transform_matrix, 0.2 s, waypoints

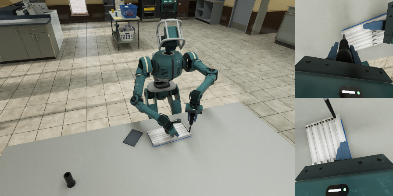R 566 -113 50, 1 58 -81, 100 0 1, 0. L 551 -4 161, 0 0 -100, -50 -87 0, 35. Base. Camera 1366 -572 999, -79 23 -57, 28 96 0
right matrix: -0.005 1.000 0.005 0.566 0.812 0.001 0.584 -0.113 0.584 0.007 -0.812 0.050; gripper: 0.000
left matrix: 0.868 -0.497 0.003 0.551 -0.497 -0.868 0.003 -0.004 0.001 -0.004 -1.000 0.161; gripper: 0.035
base: 0.000 0.000 0.000

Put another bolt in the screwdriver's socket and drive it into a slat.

right matrix: -0.004 1.000 0.005 0.566 0.812 0.000 0.584 -0.113 0.584 0.007 -0.812 0.050
left matrix: 0.868 -0.497 0.002 0.551 -0.497 -0.868 0.004 -0.004 -0.001 -0.004 -1.000 0.159; gripper: 0.000
